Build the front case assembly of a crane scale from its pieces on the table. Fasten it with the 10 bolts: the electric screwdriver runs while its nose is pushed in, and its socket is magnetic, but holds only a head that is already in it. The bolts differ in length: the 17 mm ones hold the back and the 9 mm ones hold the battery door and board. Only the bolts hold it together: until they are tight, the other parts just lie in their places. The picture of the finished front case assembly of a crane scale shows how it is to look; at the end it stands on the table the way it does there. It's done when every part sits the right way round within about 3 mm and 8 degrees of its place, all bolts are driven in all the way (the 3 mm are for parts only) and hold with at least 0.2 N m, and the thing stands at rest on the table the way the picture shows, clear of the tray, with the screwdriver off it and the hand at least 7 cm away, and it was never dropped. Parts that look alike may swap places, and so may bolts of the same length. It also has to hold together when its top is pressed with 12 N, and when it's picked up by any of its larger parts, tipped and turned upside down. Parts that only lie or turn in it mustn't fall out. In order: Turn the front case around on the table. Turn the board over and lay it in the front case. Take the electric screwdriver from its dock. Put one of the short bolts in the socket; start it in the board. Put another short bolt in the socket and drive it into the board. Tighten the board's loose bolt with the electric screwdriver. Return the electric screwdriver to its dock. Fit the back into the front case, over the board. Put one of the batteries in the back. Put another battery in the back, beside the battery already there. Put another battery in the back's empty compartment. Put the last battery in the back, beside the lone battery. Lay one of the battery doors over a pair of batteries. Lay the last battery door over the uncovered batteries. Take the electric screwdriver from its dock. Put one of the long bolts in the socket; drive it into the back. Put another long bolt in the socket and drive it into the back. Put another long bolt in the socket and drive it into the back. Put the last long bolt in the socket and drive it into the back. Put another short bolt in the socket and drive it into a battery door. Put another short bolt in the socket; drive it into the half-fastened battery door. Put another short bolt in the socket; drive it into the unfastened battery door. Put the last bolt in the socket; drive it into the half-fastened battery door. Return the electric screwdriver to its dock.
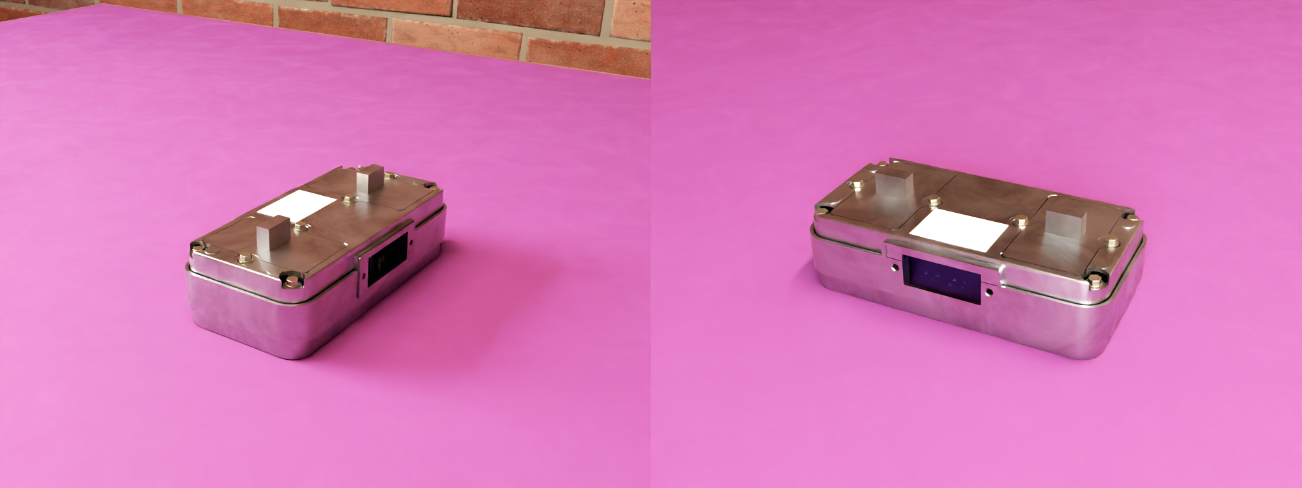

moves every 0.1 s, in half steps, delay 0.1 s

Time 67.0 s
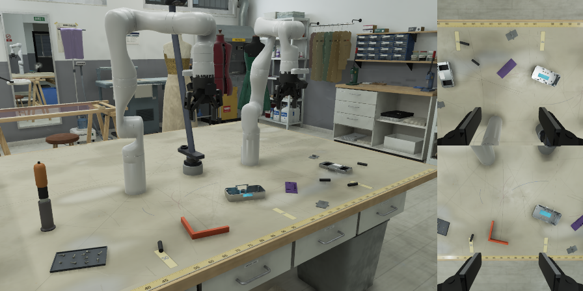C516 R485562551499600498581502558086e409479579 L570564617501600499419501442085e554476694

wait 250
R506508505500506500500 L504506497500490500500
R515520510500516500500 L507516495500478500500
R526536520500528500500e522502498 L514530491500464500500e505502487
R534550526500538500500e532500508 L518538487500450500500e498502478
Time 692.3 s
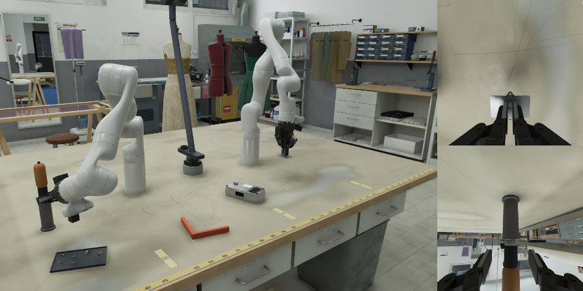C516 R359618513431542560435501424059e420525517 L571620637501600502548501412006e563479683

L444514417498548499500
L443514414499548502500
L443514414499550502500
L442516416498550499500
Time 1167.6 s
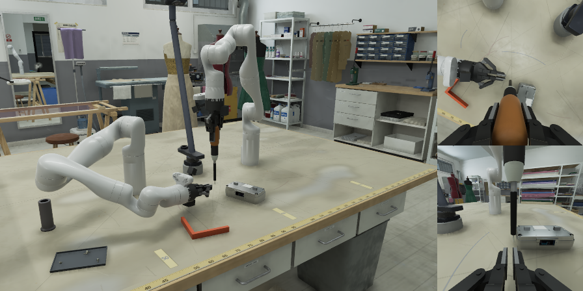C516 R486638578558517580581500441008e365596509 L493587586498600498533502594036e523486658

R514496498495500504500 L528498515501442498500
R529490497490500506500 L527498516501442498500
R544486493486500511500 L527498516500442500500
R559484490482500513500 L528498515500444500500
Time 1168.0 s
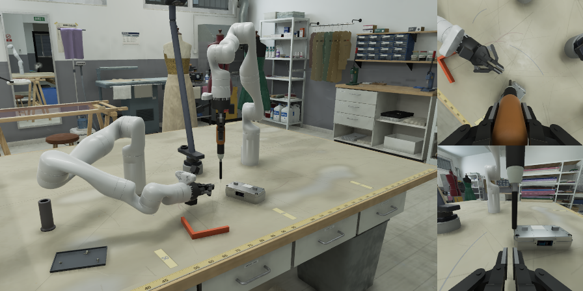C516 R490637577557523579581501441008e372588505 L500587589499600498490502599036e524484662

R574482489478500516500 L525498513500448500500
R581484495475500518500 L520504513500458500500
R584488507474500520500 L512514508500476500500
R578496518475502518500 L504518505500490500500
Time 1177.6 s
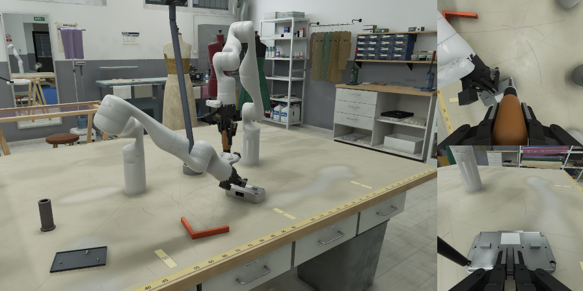C516 R520636581547558566581502441008e418550505 L505594593501600497454503589036e523483664

hold
hold
R500502500 L500500500
R500506500 L500502500
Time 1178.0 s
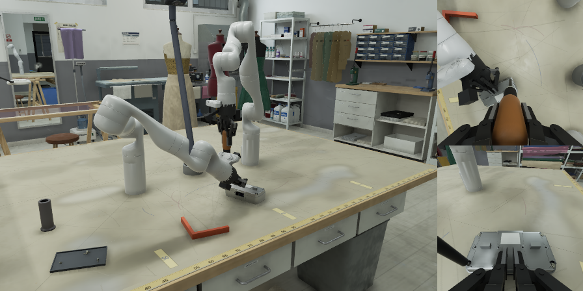C516 R520636581547558566581502441008e418550505 L505594593501600497454503589036e523483664

R500506500 L500506500
R500506500 L500506500
R500506500 L500504500
R500510500 L500502500
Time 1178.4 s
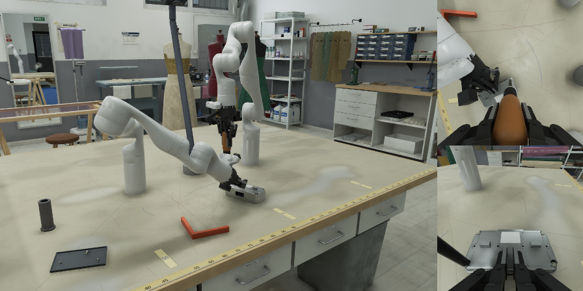C516 R520638581547558566581502441008e418551504 L505595593501600497454503589036e523483664

R500510500 L500504500
R500514500 L500506500
L500512500
L500516500
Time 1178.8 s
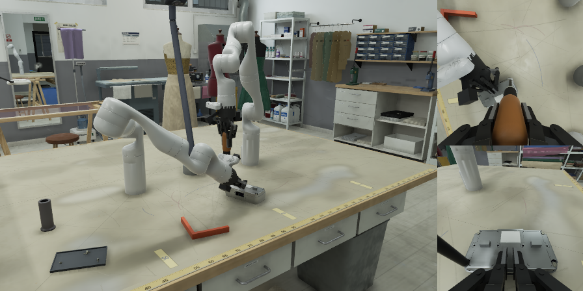C516 R520638581548558566581501441008e417552504 L505596592501600497454503589036e523484663

L500516500
L500514500
hold
hold
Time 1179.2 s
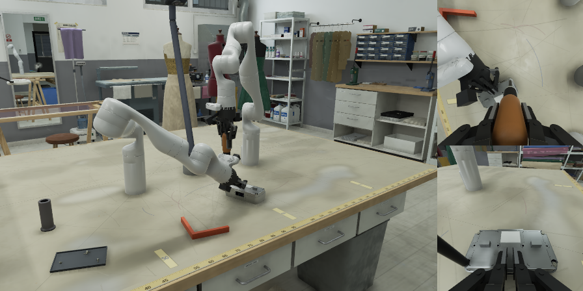C516 R520638581548558566581501441008e417552504 L504597592501600498454502589036e522484663

L501514503
hold
hold
hold
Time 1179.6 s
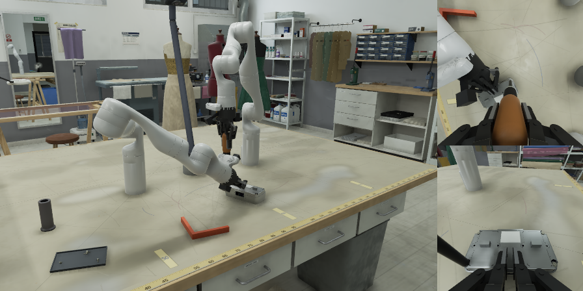C516 R520638581548558566581501441008e417552504 L504597592501600497454503589036e522484663

hold
hold
hold
hold
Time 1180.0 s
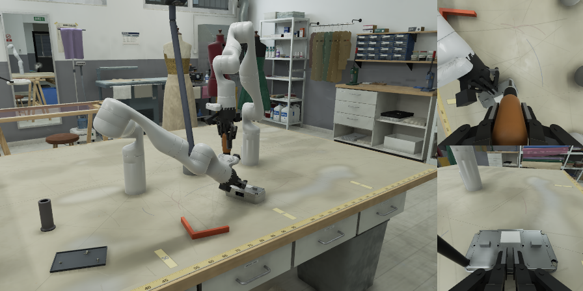C516 R520638581548558566581501441008e417552504 L505597592501600497454503589036e523484663

hold
hold
hold
hold
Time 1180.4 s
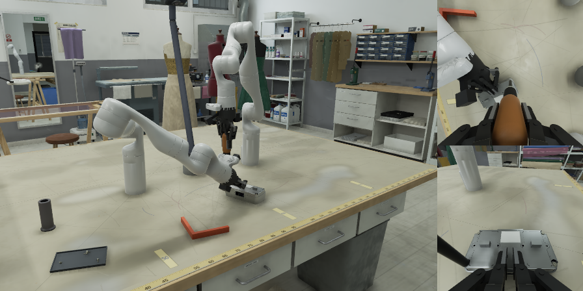C516 R520638581548558566581501441008e417552504 L504597592501600497454503589036e522484663

L500512500
hold
hold
L501512503
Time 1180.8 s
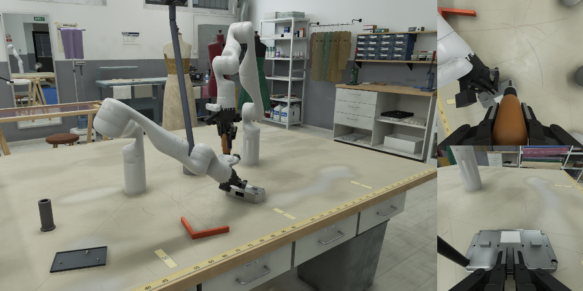C516 R520638581548558566581501441008e417552504 L504597592501600498454502589036e522484662

hold
hold
hold
hold
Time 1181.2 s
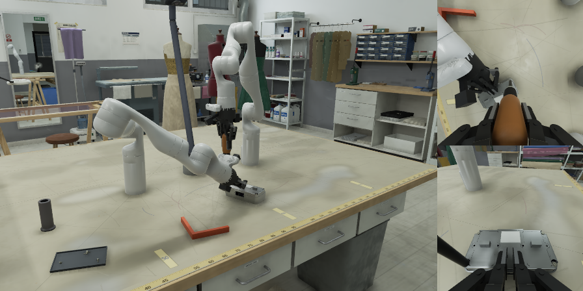C516 R520638581548558566581501441008e417552504 L505597592501600497454503589036e522484663

hold
L501512503
hold
hold
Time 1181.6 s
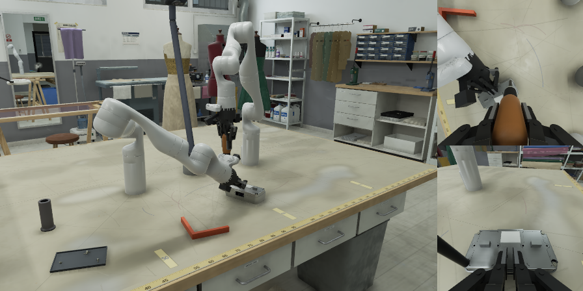C516 R520638581548558566581501441008e417552504 L504598592501600498454502589036e522484663

hold
hold
hold
hold
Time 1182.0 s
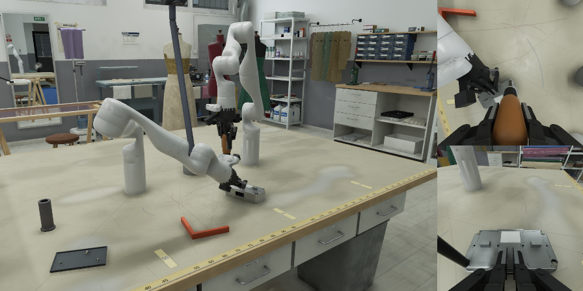C516 R520638581548558566581501441008e417552504 L505598592500600497454503589036e522484663

hold
hold
hold
L499512502
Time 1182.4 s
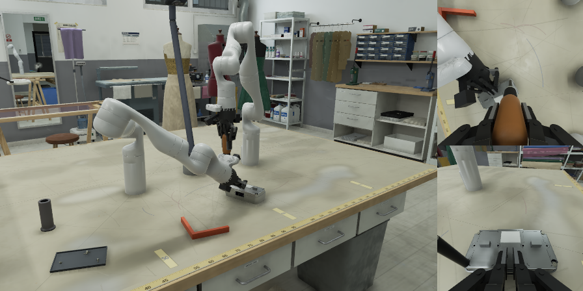C516 R520638581548558566581501441008e417552504 L504598592501600497454503589036e522484663

hold
hold
hold
hold
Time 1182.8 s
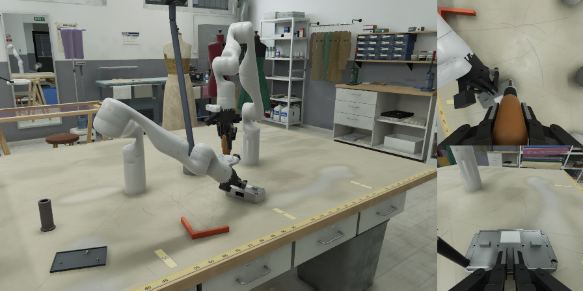C516 R520638581548558566581501441008e417552504 L504598592501600497454503589036e522484663

hold
hold
hold
hold
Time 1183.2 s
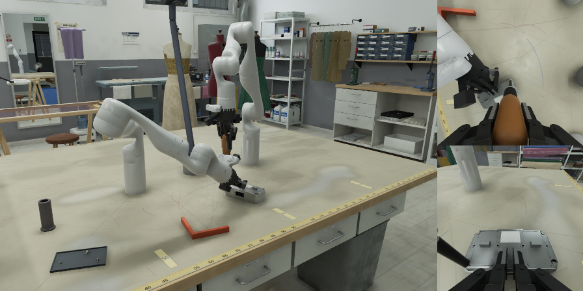C516 R520638581548558566581501441008e417552504 L505598592500600497453503588036e522484663

L499510502
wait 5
L501512503
L501514503
hold
hold
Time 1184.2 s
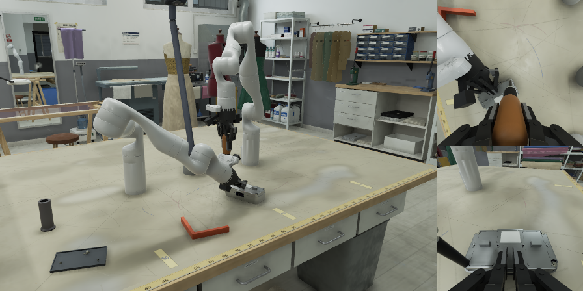C516 R520638581548558567581501441008e417552504 L505598592501600497454503589036e522484663

hold
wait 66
L499510502
L500502500
L500494500
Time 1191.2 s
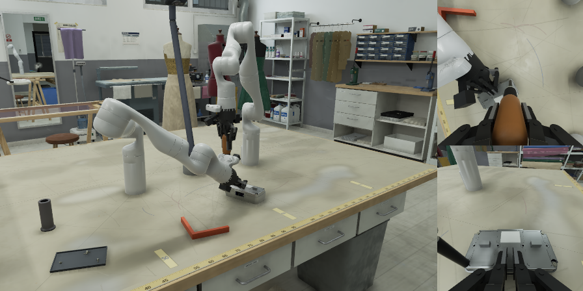C516 R520638581548558567581501441008e417552504 L504598592501600497454503589036e522484662

L502488501
L501478503
L500464500
R500508500 L499454497
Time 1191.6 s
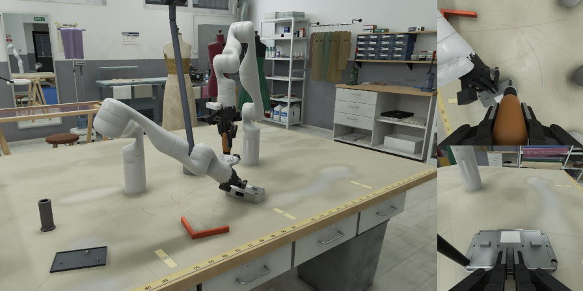C516 R520638581548558567581501441008e417552504 L505593593500600497454503589036e523483664

R500496500 L501452498
R497488494 L501452498
R489480486 L502462501
R477474470 L502478501
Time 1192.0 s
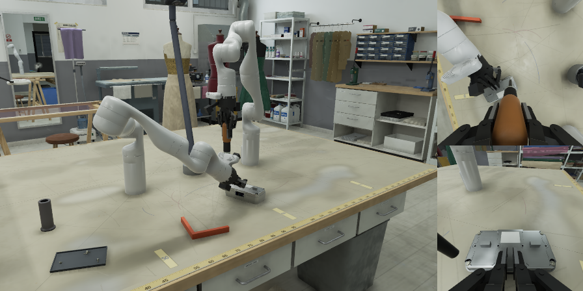C516 R519635580547558566581502441008e416549505 L505585592501600498454502589036e524482667

R466464457499500502500 L500490500
R452462444492504507500
R440468437482506513500
R432482436472510524500
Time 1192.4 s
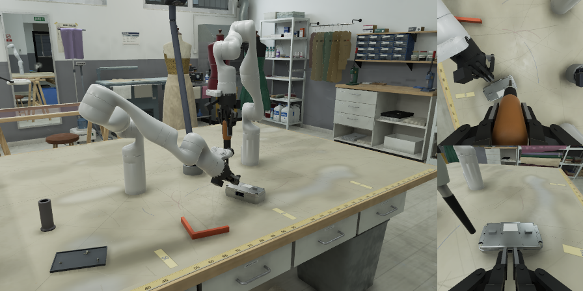C516 R509628569546565561579501438008e404536509 L505583593501600498454502589036e524482667

R428498435463514533500
R426506439457516539500
R421510439456518542500
R419510438457518543500
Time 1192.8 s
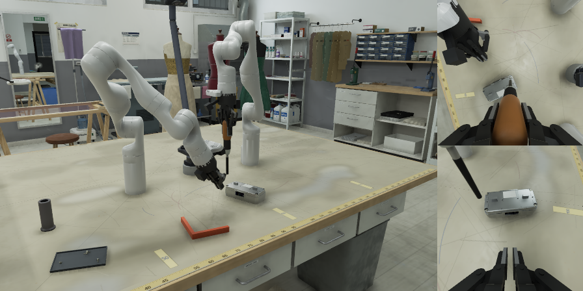C516 R492628555531589533570502429008e408504532 L505583592501600498454502589036e524482667

R420508434464520540500
R420506434471520534500
R418508437475520530500
R417508439480520526500
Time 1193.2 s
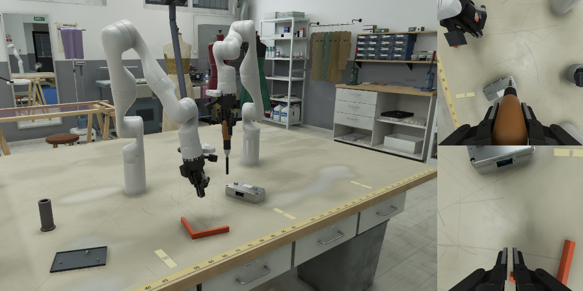C516 R475630541510599510558502419008e417491550 L505584593501600498454502589036e524482667

R418508437484520521500
R419508438489520517500
R419508440493518514500
R419508440495518509500
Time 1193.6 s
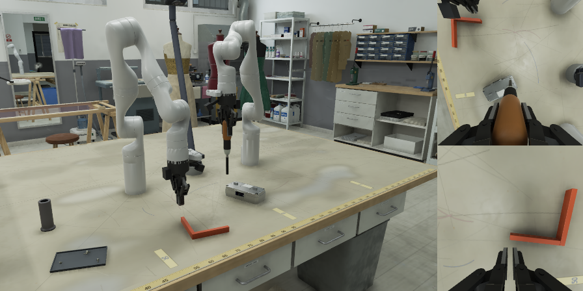C516 R457631529498600501546502411008e416489553 L505584593501600497454503589036e524482667

R419508438497520505500
R419508440498520504500
R419508440499520502500
R417510439499520502500
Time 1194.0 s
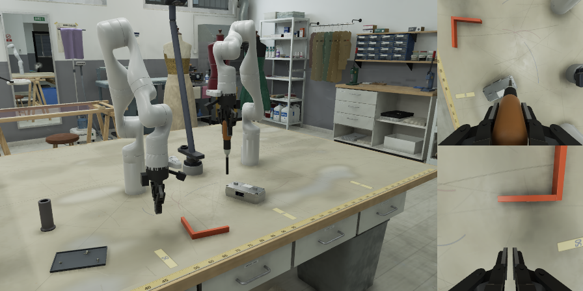C516 R439632515496600501532502405008e408490550 L505584593501600497454503589036e525482667

R419508438499520502500
R419508438500520500500
R419508438500520500500
R419508440500520500500
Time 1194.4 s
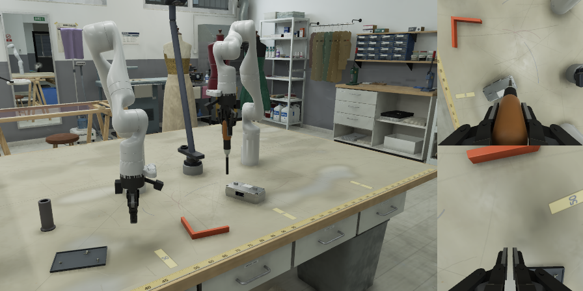C516 R422634502496600501517502402008e399494545 L505584593501600497454503589036e525482667

R420508441500520500500
R420510441500520500500
R423510440499520502500
R424508443499518502500
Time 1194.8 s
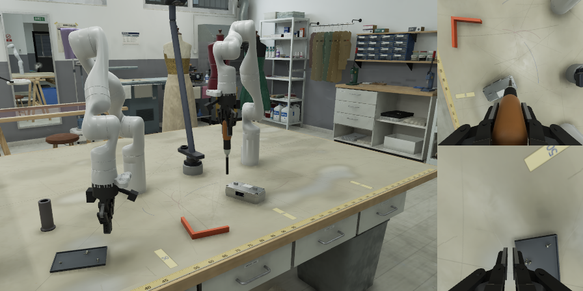C516 R404636489496600502502502400008e390499540 L505584593501600497454503589036e524482667

R434510450500516500500
R448512462500514500500
R469516477500508500500
R486516488
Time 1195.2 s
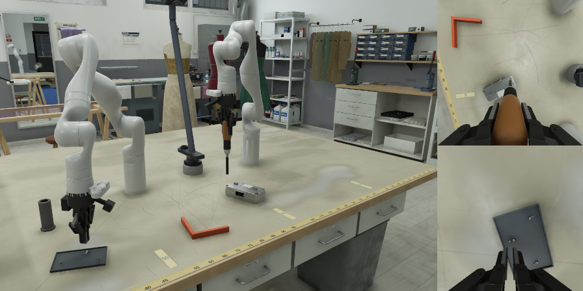C516 R393639481496600503493503400008e384504536 L505584593501600497454503589036e525482667

hold
R499500497
hold
hold
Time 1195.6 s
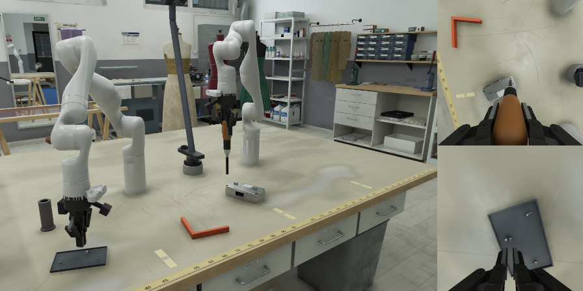C516 R392640481496600503493502400008e384505535 L505584592501600497454503589036e524482667

hold
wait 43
R500502500500504500505
R503504499498514499500
R507506499498524499500
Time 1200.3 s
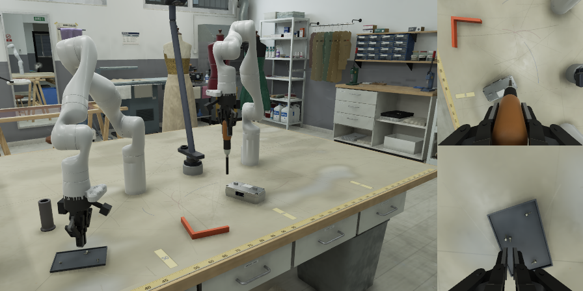C516 R392640480496600502490502400011e385505535 L505584592501600497454503589036e524482667

R507506499500530500500
R508504497500532500500
R506506497498530499500
R508506497499530497500
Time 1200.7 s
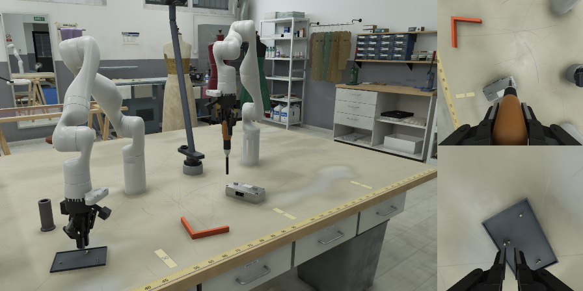C516 R394641480497600503469502405013e388505534 L505584593501600497454503589036e524482667

R505506498499530497500
R506504497498530499500
R508506497500530500500
R508506497500532500500
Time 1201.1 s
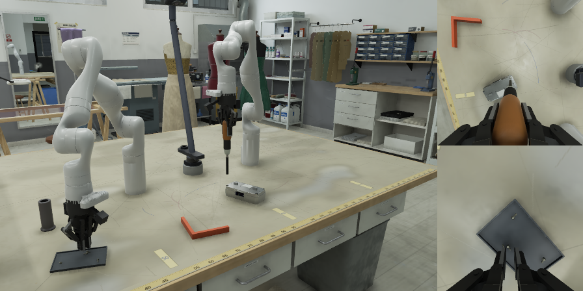C516 R395642480499600502450501413013e390505533 L505584593501600497454503589036e524482667

R505506498499532497500
R508506497499528497500
R504510497501516498500
R503514499
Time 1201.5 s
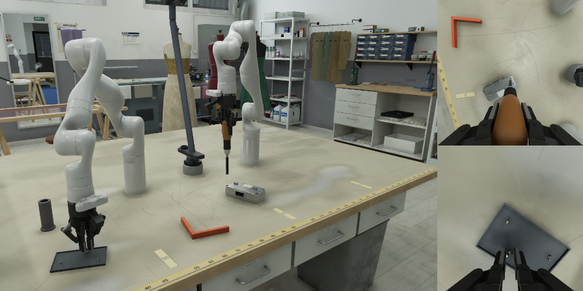C516 R397644480501600502431502428013e393506531 L505584592501600497454503589036e524482667

R497514501
R500510500
hold
hold
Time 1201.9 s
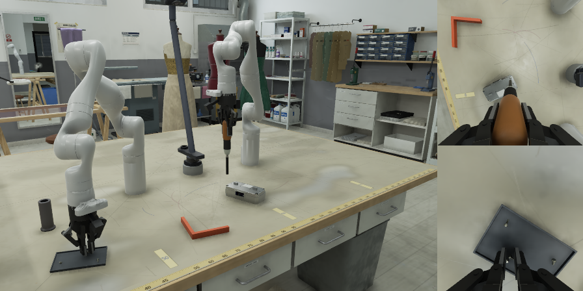C516 R397646480501600503430503428013e392507530 L505584593501600497454503589036e524482667

hold
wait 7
R499500502500500500495
hold
hold
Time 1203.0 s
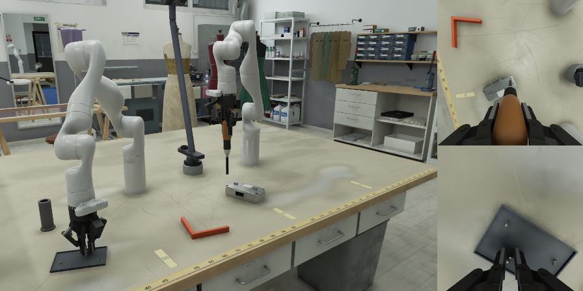C516 R397646480501600503431503428005e392507530 L505584593501600497454503589036e524482667

hold
R497500496
R493500492
R489500490
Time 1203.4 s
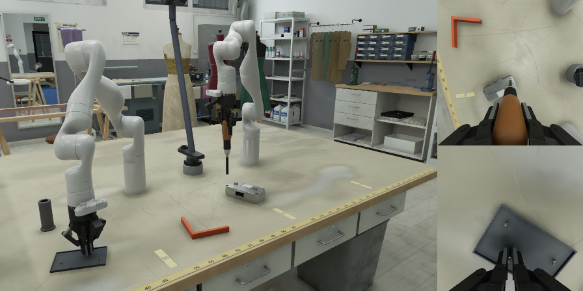C516 R396646479501600502431503428006e392508530 L505584592501600497454503589036e524482667

R489500490
R490500488
R490500488
R491500491499500502508
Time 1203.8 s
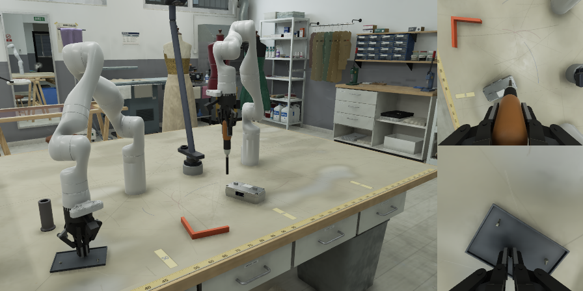C516 R394646477501600503431503428006e391509529 L505584593501600497454503589036e524482667

hold
R498500499500500500500
hold
hold
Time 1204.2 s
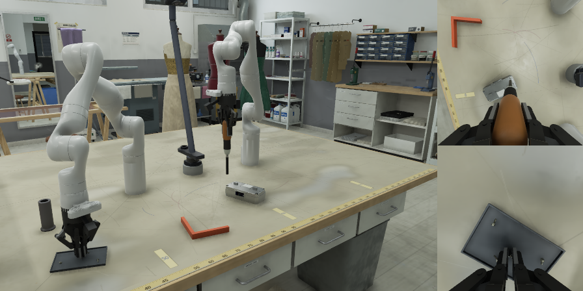C516 R393646476501600502430502428006e390509529 L505584592501600497454503589036e524482667

hold
hold
hold
hold
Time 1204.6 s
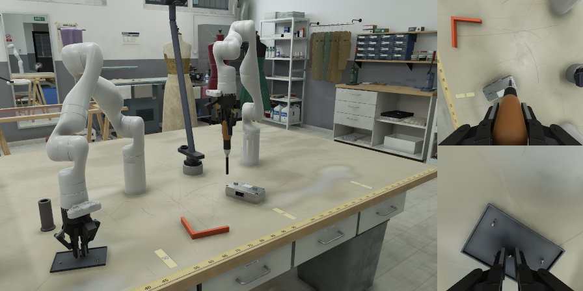C516 R393646476501600502430502428014e390509529 L505584592501600497454503589036e524482667

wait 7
R500498500
R500486500
R499476502500492500500
R495476502500474500500
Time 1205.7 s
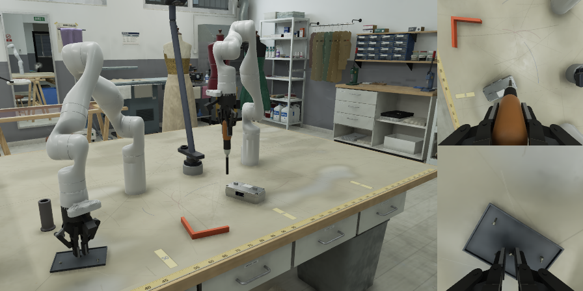C516 R393644477501600502432502427014e390507530 L505584593501600497454502589036e524482667

R489488503501458503495
R487492504501448503500
R488490505501444503500
R487490504501446503500
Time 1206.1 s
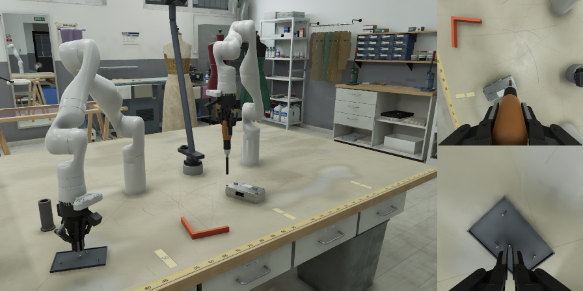C516 R390641477498600502463501407008e386506532 L505584593501600497454502589036e524482667

R490494502502450501500
R492496503502462501500
R494498503501476503500
R499498502499488502500
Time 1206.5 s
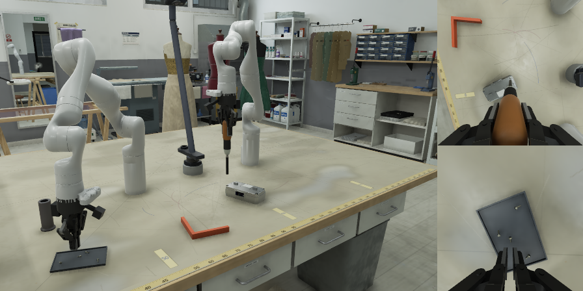C516 R389640477496600502491502400008e383506534 L505584593501600497454503589036e524482667

hold
hold
hold
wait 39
R500506500
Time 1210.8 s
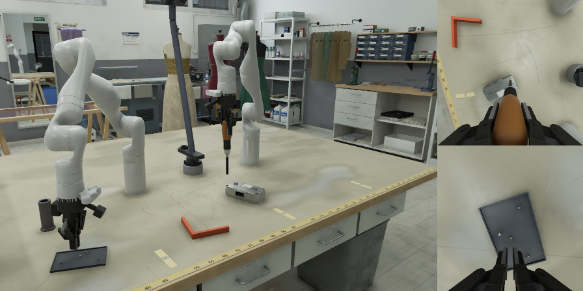C516 R389640477495600502493501400008e383506534 L505584592501600497454503589036e524482667

R499514497500498500500
R499520497
R500518496500498500500
R501512498
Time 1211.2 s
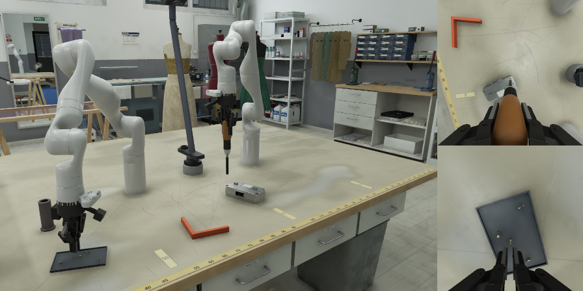C516 R389643477496600502494502400008e383508532 L505584593501600497454503589036e524482667

R500506500
hold
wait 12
R500502500
R500506500
